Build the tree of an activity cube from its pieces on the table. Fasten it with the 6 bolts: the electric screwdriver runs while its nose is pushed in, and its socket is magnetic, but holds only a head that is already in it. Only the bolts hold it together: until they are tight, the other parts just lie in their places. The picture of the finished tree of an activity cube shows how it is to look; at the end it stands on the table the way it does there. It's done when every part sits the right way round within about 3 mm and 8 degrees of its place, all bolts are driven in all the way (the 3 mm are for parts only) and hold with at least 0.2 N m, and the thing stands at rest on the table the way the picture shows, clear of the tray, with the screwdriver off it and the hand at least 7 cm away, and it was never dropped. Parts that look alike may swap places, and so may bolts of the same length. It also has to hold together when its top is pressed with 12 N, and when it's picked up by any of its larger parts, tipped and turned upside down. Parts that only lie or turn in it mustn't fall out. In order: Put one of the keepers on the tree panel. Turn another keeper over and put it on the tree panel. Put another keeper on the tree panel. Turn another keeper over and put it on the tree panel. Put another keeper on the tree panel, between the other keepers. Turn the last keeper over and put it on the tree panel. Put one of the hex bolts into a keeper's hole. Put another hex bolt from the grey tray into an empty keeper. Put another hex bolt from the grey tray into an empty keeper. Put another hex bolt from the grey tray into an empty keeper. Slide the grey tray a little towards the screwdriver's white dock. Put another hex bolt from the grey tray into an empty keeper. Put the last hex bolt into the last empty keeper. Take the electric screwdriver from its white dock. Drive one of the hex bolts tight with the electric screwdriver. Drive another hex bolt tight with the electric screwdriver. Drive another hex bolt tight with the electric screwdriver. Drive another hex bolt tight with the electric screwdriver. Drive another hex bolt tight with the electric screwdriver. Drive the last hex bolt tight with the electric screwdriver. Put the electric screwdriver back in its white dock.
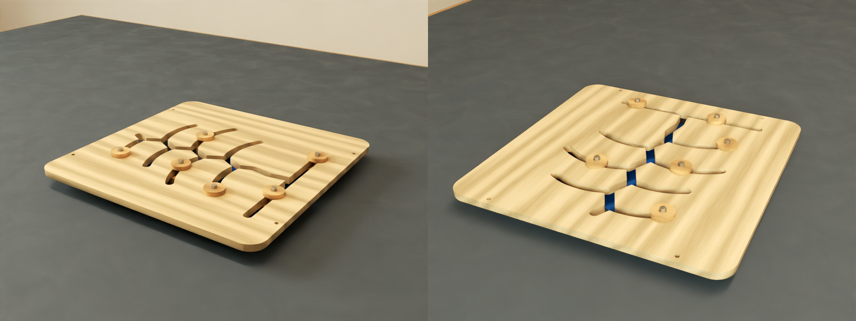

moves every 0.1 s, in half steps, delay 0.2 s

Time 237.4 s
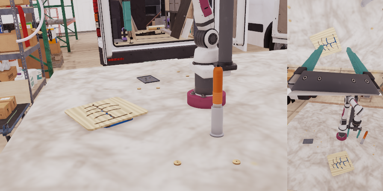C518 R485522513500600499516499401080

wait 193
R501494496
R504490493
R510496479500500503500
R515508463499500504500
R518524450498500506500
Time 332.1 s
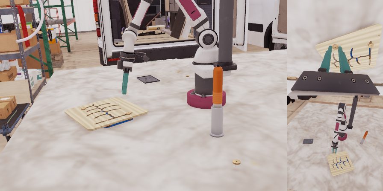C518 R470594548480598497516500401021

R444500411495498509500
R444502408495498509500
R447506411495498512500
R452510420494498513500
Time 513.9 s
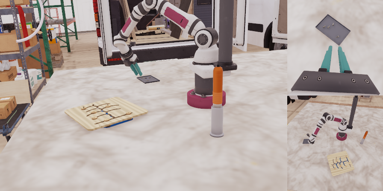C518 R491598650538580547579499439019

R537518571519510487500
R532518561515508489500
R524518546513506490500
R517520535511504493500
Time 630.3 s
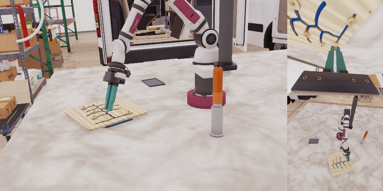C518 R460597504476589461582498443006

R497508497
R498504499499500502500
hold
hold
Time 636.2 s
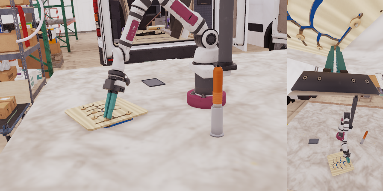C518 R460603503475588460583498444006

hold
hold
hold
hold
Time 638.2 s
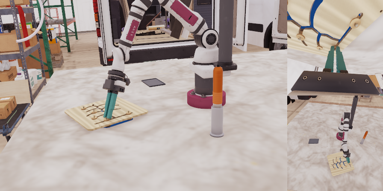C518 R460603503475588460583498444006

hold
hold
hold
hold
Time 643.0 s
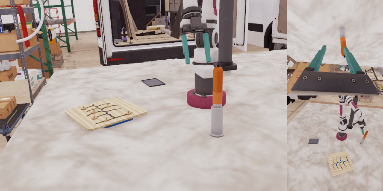C518 R547548482508591458598500518060

R533490491500490497500
R524494494
R514498496
hold
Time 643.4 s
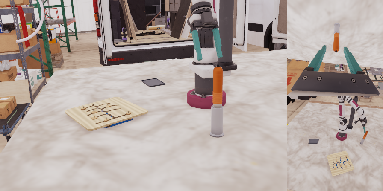C518 R554546481511591459597499525060

R501500498500498500500
hold
hold
hold
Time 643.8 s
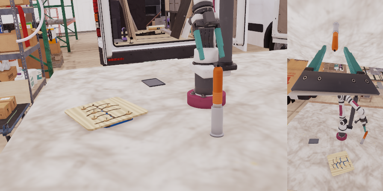C518 R555546480512591459597499526060

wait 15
R501504498
R501510496
R502522491
R503534487
R505542481
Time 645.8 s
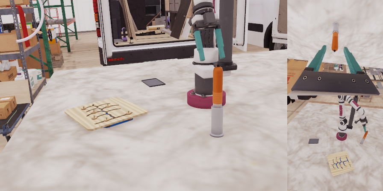C518 R555548480512591459597499526060

R508548478
R507552477
R505552478
R505550478
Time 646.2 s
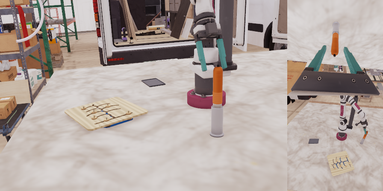C518 R557558475512591460597499526060

R504546480498500499484
R504540483
R505534488
R504524493
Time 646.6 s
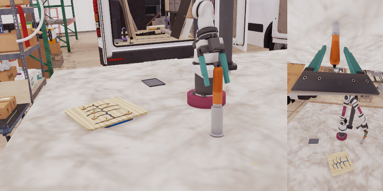C518 R558568471513591460597498526060

R502514494
R501508496
hold
hold
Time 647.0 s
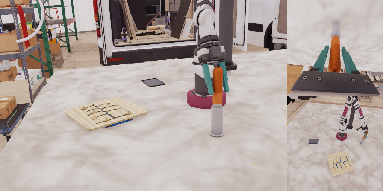C518 R558573469513590459597498526044

R500500500500500500460
R500500500500500500460
R500500500500500500460
R500498500500500500460
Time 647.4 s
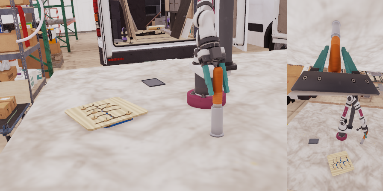C518 R558573469513590459597498526039

hold
hold
hold
hold
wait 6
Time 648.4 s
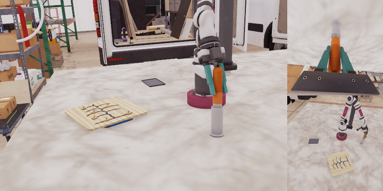C518 R558573469512590459597498526031

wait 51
R500496500
R502488501
R500474500
R500458500
R498442499
R498424499
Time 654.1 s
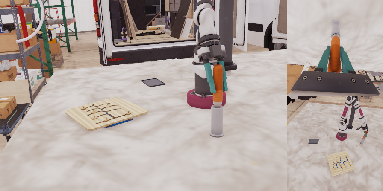C518 R558570469513590459597498526031

R500412497
R503404497
R488410505
R458428522
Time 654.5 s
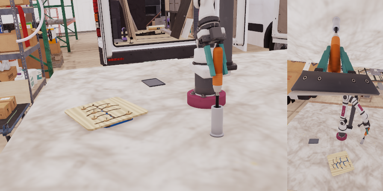C518 R558553469512591460597498526031

R433452535
R420476542
R413494547
R412500549
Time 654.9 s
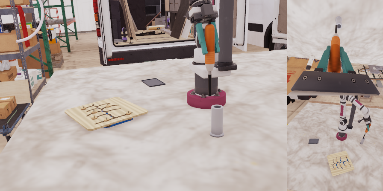C518 R548539475513590459597497526031

R413504550
R411510550503502503500
R411514550
R411516550500502503500
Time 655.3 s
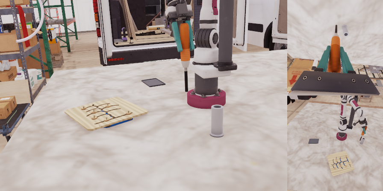C518 R530539485513590459597497526031

R411518550500502503500
R412520552
R413522550
R413526547502502501500
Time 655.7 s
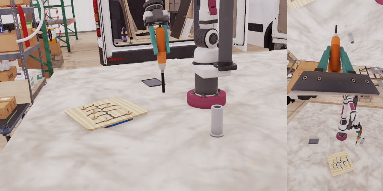C518 R510543496513590458597498525031

R416530544
R426530542
R437532538
R447534531
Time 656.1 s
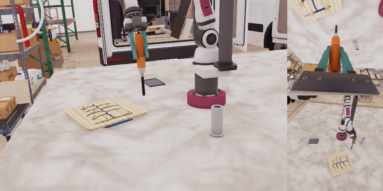C518 R492549506513590459597497524031

R458532525
R469530518
R478526510
R490518505
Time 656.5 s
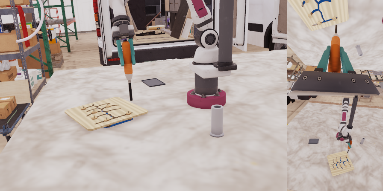C518 R482556512512590459597498524031

R497510503
hold
R500498500500502500500
hold
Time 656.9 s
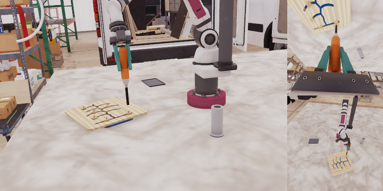C518 R480559514512590459597498524031

hold
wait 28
R500500500
hold
R500502500
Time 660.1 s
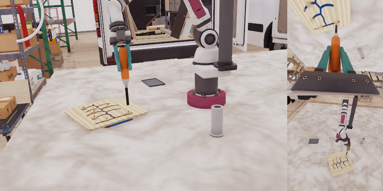C518 R480559513512590459597498523031

hold
R500500500
R500502500
hold
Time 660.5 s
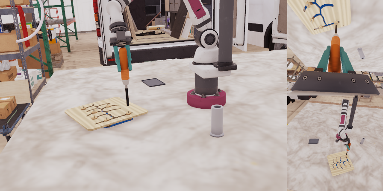C518 R480560513512590459597498523031

hold
R499500502
R500502500
R500502500
hold
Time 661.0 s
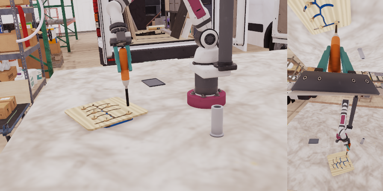C518 R480561513512590459597498523031

R500500500
R500500500
R500502500
hold
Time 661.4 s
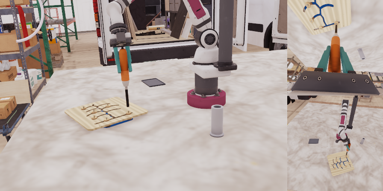C518 R480561513512590459597498523031

R500500500
R500500500
R500502500
hold
R500500500
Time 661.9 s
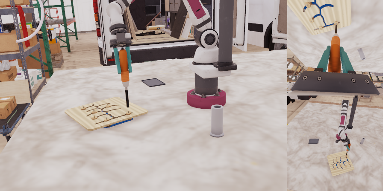C518 R480562513512590459597498523031

R500502500
hold
hold
R499500502
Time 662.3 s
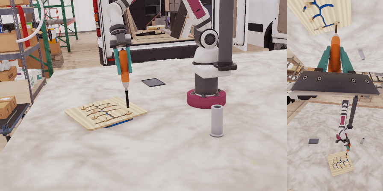C518 R480562513512590459597498523031

R499502502
hold
R502500501
R502500501
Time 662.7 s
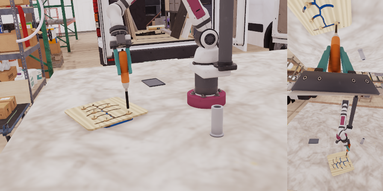C518 R480563513512590459597498523031

R500502500
hold
hold
R500500500
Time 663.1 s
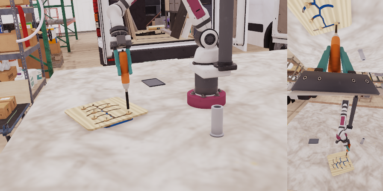C518 R480564513512590459597498523031

hold
R500502500
hold
R500500500
R500500500
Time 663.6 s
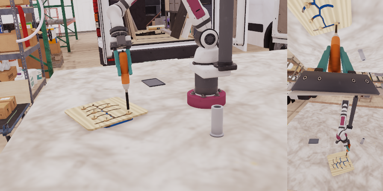C518 R480564513512590459597498523031

hold
R500502500
hold
hold
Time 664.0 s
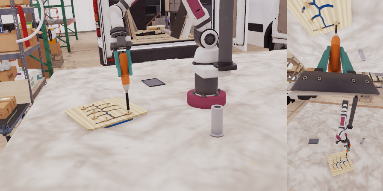C518 R480565513512590459597498523031

R500500500
hold
R500502500
hold
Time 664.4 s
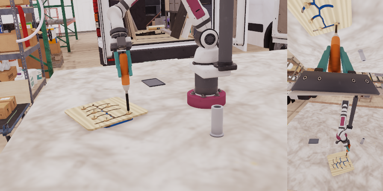C518 R480565513512590459597498523031

hold
R500500500
R500502500
hold
hold
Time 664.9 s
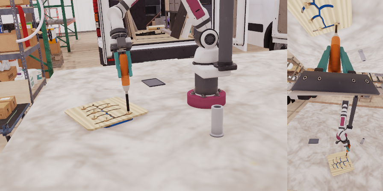C518 R480566513512590459597498523031

R499500502
R499502502
hold
hold
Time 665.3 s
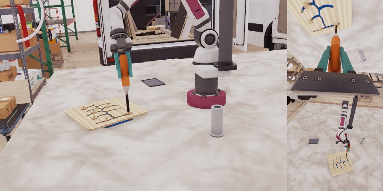C518 R480566513511590459597498523031

R500498500
hold
hold
hold
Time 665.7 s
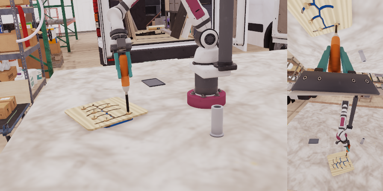C518 R480566513511590459597498523031

hold
R500500500
hold
R500502500
